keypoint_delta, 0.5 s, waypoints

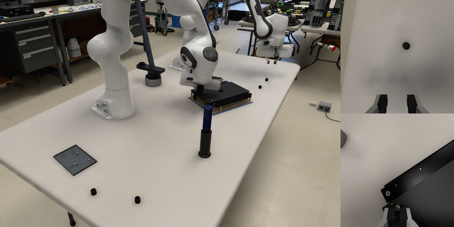R 140 542 1162, -9 83 56, 99 15 -5, 6. L 634 513 1489, 0 100 0, -98 0 19, 29. Camera 1375, 0 51 86, 100 1 0

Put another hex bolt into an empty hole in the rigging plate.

R500503499506501500494499500 L500500500
